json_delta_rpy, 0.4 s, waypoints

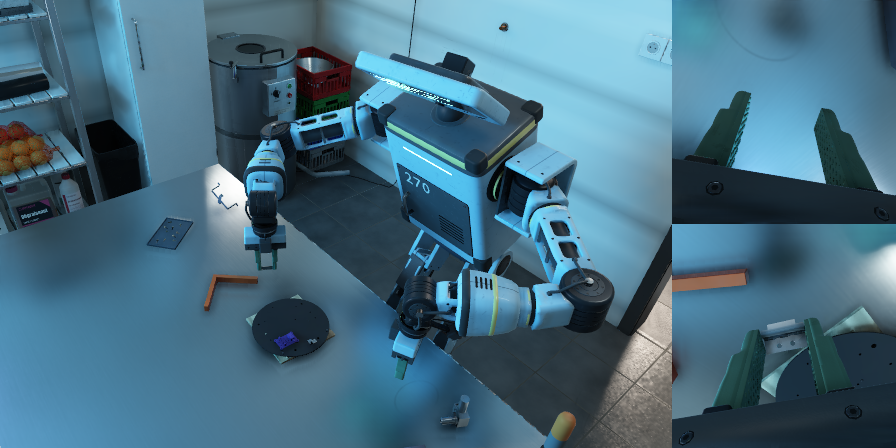R 507 -217 98, 0 3 -100, -85 53 2, 32. L 479 294 154, 0 -4 -100, 89 45 -1, 51. Base. Camera 1125 766 1113, -53 -60 -60, -77 63 5

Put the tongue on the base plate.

{"right": {"position": {"x": 24.4, "y": 64.5, "z": -9.7}, "rotation": {"roll": 0.4, "pitch": -1.3, "yaw": 26.1}, "grip": 0.25}, "left": {"position": {"x": -0.1, "y": 6.0, "z": -3.1}, "rotation": {"roll": 2.1, "pitch": 0.4, "yaw": 3.2}}, "base": {"forward": 0.0, "left": 0.1, "turn_left": 0.0}}
